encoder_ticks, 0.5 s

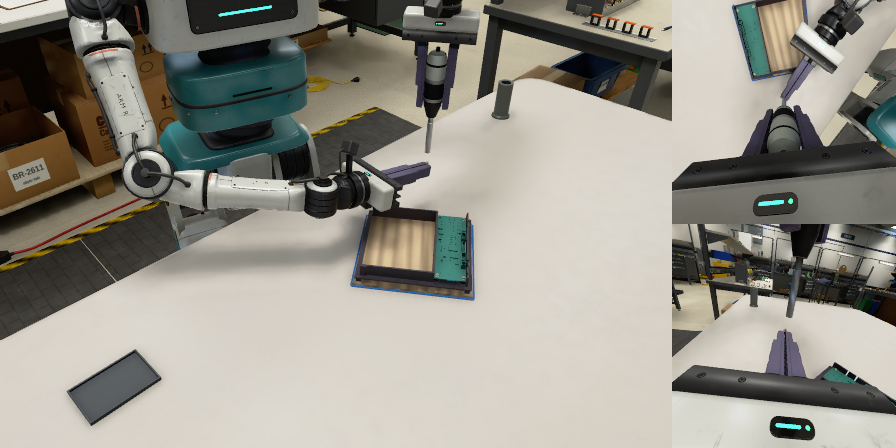R joints 39 3 -76 72 -56 33 -90, 334 282 87, -17 97 -15, 98 17 1, 2. L joints 83 71 -64 129 100 -105 20, 335 291 240, 1 -2 -100, -63 -78 1, 37. Torso joints 353. Base. Camera 1157 -319 718, -71 35 -61, 45 89 -1
2490,2077,1184,2869,1408,2429,1021,2,2993,2860,1316,3518,3191,851,2274,37,353,0,0,2048

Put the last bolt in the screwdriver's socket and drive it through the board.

2516,2096,1172,2913,1400,2410,1068,0,2994,2860,1317,3517,3192,849,2275,20,353,0,0,2048
